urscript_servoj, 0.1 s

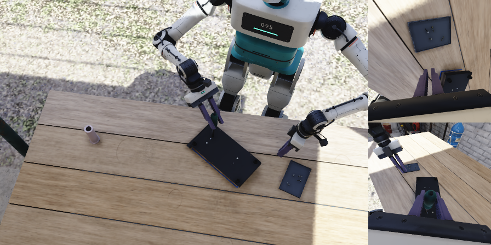R joints 47 36 -39 112 68 -74 -7, 516 -56 228, 36 62 -70, 87 -50 0, 31. L joints 53 63 -67 113 70 -63 -49, 466 230 78, 27 -28 -92, 95 -7 30, 11. Torso joints 369. Base. Camera 1207 166 1661, -40 -22 -89, -41 91 -4
servoj([0.8120, 0.6340, -0.6765, 1.9509, 1.1954, -1.2979, -0.1236]) # right
rq_move(194) # right
servoj([0.9183, 1.0958, -1.1764, 1.9691, 1.2247, -1.1032, -0.8622]) # left
rq_move(234) # left
set_torso([0.369])
set_base([0.000, 0.000, 0.0000])

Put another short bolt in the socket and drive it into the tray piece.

servoj([0.8112, 0.6348, -0.6763, 1.9508, 1.1962, -1.2972, -0.1247]) # right
rq_move(214) # right
servoj([0.9929, 1.0585, -1.2215, 1.8787, 1.2729, -1.1924, -1.3018]) # left
rq_move(228) # left
set_base([0.000, 0.000, -0.0002])
